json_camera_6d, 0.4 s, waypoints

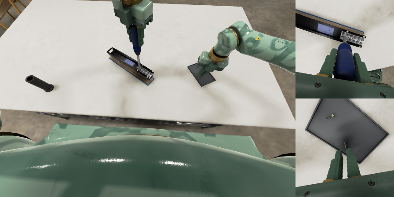R 289 -133 532, -1 36 93, 95 29 -11, 10. L -43 -221 374, 0 36 93, 83 52 -20, 32. Base. Camera 489, 0 -36 -93
{"right": {"position": [0.289, -0.133, 0.532], "rotation": [0.307, -0.888, 0.343, 0.952, 0.289, -0.105], "gripper": 0.010}, "left": {"position": [-0.043, -0.221, 0.374], "rotation": [0.558, -0.775, 0.298, 0.830, 0.520, -0.200], "gripper": 0.032}, "base": [0.000, 0.000, 0.000]}

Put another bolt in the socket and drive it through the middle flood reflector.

{"right": {"position": [0.289, -0.132, 0.531], "rotation": [0.307, -0.888, 0.343, 0.952, 0.289, -0.105], "gripper": 0.010}, "left": {"position": [-0.043, -0.220, 0.377], "rotation": [0.563, -0.771, 0.299, 0.827, 0.525, -0.203], "gripper": 0.000}, "base": [0.000, -0.001, 0.000]}
